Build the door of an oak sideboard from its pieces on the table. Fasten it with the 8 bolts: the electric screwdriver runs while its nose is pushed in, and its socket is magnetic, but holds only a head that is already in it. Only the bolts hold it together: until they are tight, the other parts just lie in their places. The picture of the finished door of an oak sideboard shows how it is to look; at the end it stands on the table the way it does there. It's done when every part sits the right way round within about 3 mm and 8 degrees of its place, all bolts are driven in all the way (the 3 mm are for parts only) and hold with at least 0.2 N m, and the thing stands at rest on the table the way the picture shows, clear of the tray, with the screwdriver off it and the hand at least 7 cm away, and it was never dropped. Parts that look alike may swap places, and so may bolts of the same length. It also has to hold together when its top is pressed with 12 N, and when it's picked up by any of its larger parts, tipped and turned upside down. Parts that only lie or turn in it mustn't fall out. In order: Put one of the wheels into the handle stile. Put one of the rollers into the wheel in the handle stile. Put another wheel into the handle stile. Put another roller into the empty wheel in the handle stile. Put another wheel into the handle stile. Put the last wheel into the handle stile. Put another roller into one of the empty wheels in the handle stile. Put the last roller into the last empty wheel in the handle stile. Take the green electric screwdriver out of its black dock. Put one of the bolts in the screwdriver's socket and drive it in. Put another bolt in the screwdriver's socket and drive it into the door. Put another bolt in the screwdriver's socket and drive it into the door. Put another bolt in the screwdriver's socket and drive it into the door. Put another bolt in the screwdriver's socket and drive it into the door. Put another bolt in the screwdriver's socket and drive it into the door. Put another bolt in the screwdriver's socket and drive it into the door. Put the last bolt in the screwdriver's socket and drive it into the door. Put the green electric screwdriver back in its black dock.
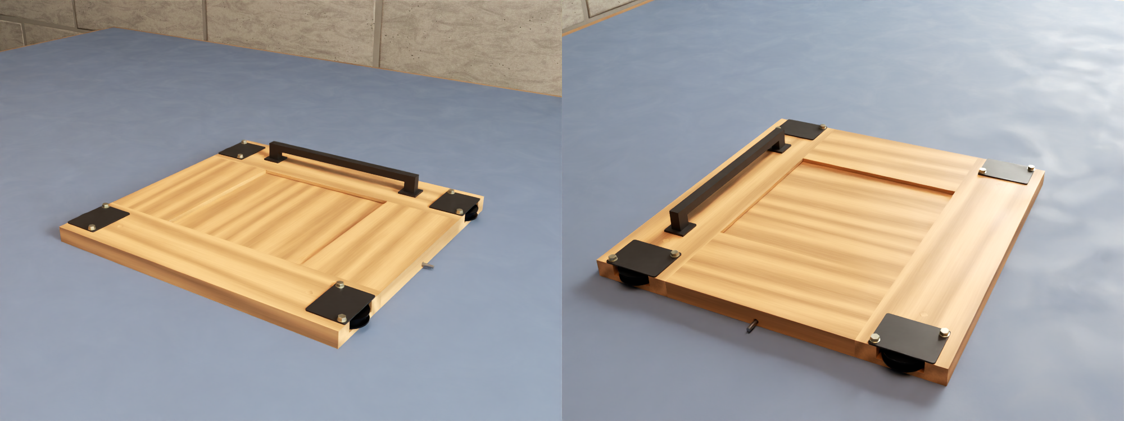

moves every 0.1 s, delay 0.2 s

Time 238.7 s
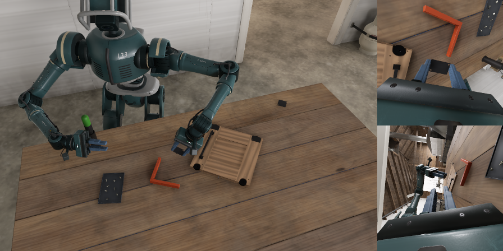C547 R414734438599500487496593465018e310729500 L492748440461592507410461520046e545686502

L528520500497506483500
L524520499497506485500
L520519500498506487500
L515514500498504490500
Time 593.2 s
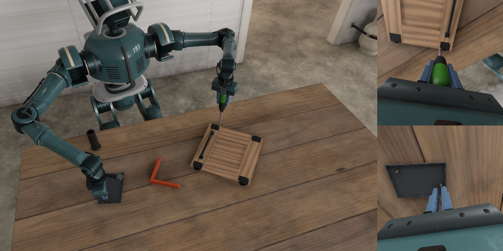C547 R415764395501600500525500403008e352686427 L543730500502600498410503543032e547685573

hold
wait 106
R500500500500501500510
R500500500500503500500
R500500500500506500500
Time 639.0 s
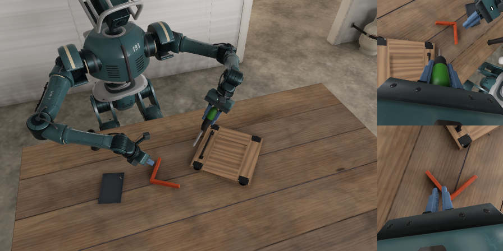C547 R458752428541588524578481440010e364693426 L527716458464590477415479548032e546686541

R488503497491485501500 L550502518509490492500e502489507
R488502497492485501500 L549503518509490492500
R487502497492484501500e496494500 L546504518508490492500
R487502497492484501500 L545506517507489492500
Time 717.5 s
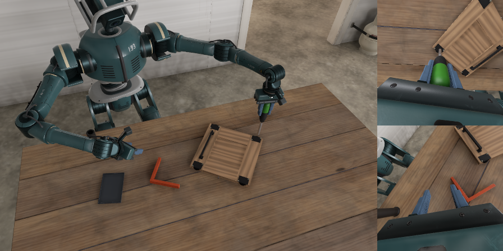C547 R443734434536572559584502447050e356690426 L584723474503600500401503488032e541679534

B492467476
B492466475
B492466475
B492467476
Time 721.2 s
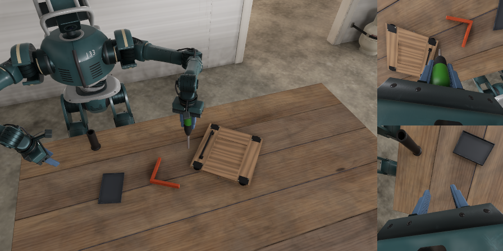C547 R364730415522594524566504425050e286679435 L499710444504600499405504531032e504678514

R476507493490503510500 L450492508500509501500
R481508495492503509500 L452492508500510501500e495493490
R488504497494502506500e497498503 L453491509500510501500
R493502498497501503500 L451492511500510500500e493485488
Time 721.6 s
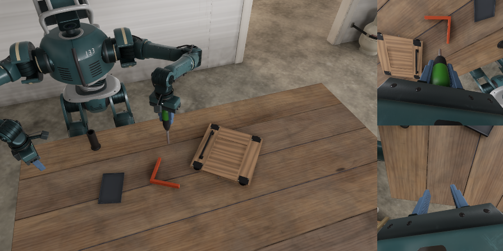C547 R352732412506600507561502421050e281675438 L478707448503600498411504545032e504674513

R497500499 L452492510500510500500
L452493510500510501500
L451495510501510501500
L451494510500510500500e485489476
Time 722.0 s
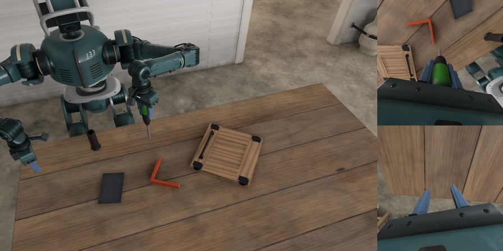C547 R348733411501600501560501420050e281674439 L457703452503600497418504558032e501668508

R500500500499500500500 L452495509500509500500
L453496509500509501500
L453496509500510501500
L453497510500510500500
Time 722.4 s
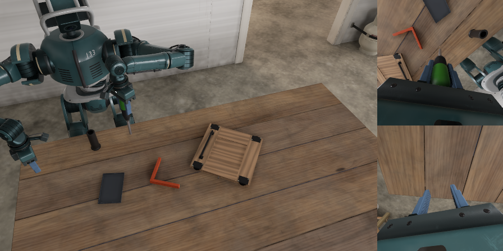C547 R348734411501600501560500420050e280674439 L436701456503600497428504569032e494664497

L453498510500510500500
L452501510500510501500
L453505511500509501500e467492475
Re500503500 L455508511500509500500
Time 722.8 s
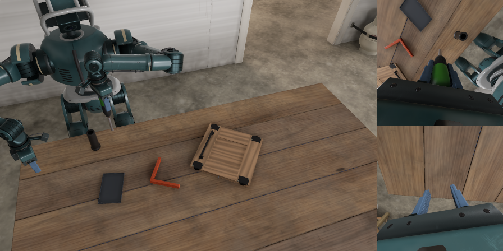C547 R348734411501600501560500420050e280674439 L413701461502600497441504580032e479660482

L460508509500508500500
L467508507500507501500
L478507505500505501500
L488506503500503500500
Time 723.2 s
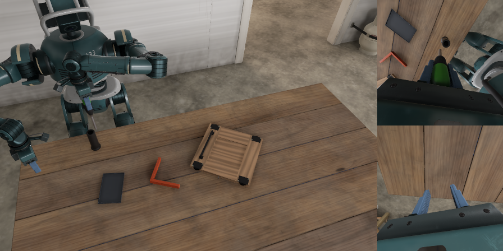C547 R348734411501600501560500420050e280675439 L394704465502600497452503587032e465659473

L495502501
L499500500
hold
hold
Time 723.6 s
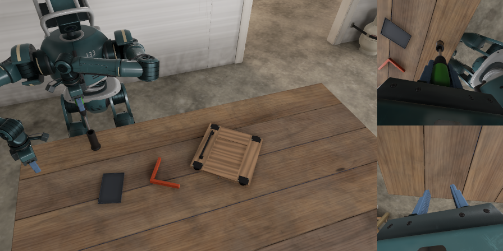C547 R348734411501600501560500420050e280675439 L389706466501600497455503589032e462659471

hold
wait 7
L500501500
L500503500
L499507499
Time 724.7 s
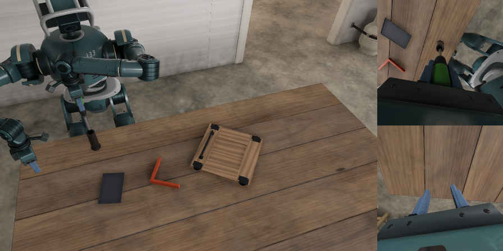C547 R348734411501600501560500420050e280675439 L389706466501600497455503589032e462659471

L498512499
L498518500
L500523499
L501525499
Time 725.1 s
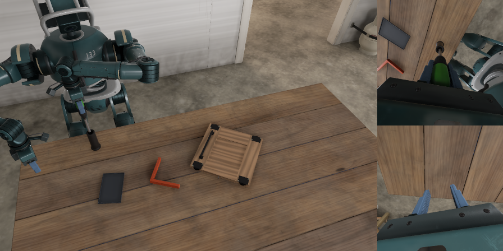C547 R348734411501600501560500420050e280675439 L389711465501600497455503589032e462661470

L501525499
L500525500
L500525500e501510498
L501523500
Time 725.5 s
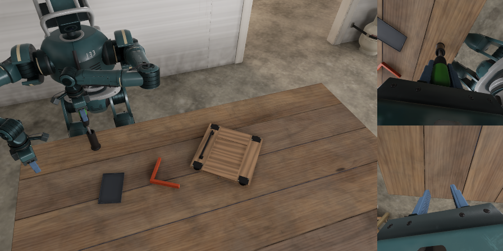C547 R348734411501600501560500420050e280675439 L389722465501600497455503589032e462667469

L502520500
L501516500
L500512500
L499508501
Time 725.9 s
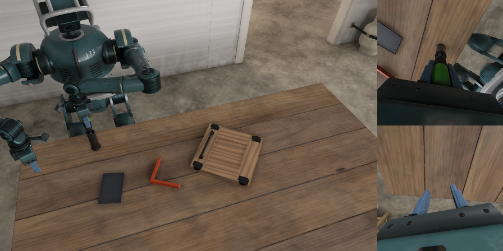C547 R348734411501600501560500420050e280674439 L389732465501600497455503589032e463672469

L499506501
L500504501
L501503500
hold
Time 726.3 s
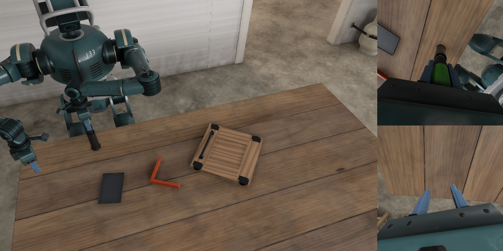C547 R348734411501600501560500420050e280674439 L389736465501600497455503589032e462674468

hold
hold
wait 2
L500500499500500500520
hold
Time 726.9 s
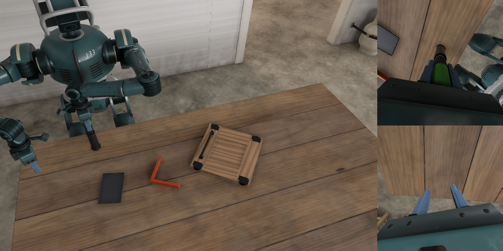C547 R348734411501600501560500420050e280674439 L389737465501600497455503589032e463675468

hold
L500500501
hold
hold
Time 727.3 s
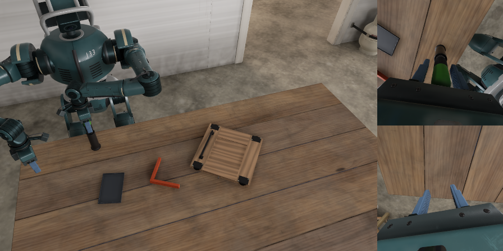C547 R348734411501600501560500420050e280674439 L389737465501600497455503589052e463675468

hold
L500497500
L500492500
L500485500
L500478501
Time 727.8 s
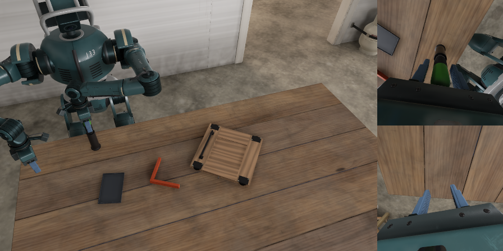C547 R348734411501600501560500420050e280674439 L389736465501600497455503589052e463675468

L500473500
L499472501
L499472500
L500472500
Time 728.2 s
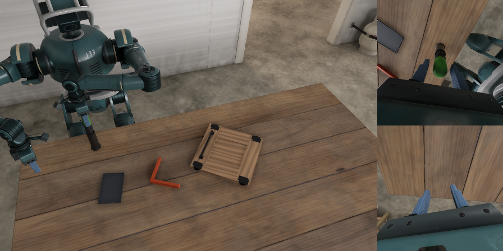C547 R348734411501600501560500420050e280674439 L389726465501600497455503589052e463670469

L501474500
L501477500
L500483500
L499488499
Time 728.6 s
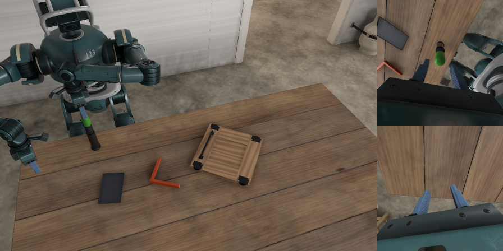C547 R348734411501600501560500420050e280674439 L389714465501600497455503589052e463664470

L499494499
hold
hold
hold
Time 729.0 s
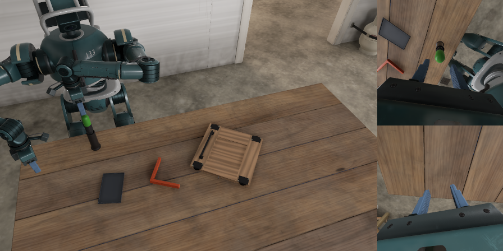C547 R348734411501600501560500420050e280674439 L389710465501600497455503589052e462661471

hold
hold
hold
hold
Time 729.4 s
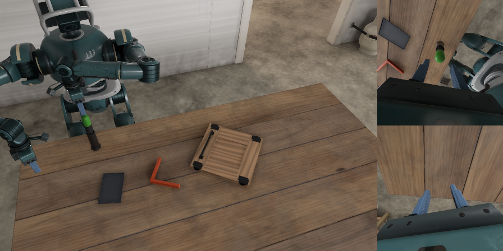C547 R348734411501600501560500420050e280674439 L389710465501600497455503589052e462661470

hold
hold
hold
hold
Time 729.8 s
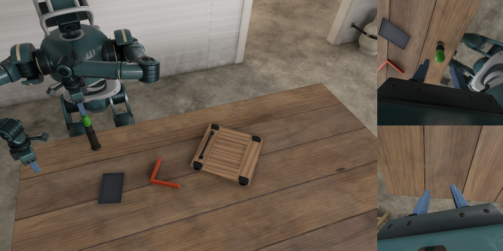C547 R348734411501600501560500420050e280674439 L389710465501600497455503589052e462661470

done
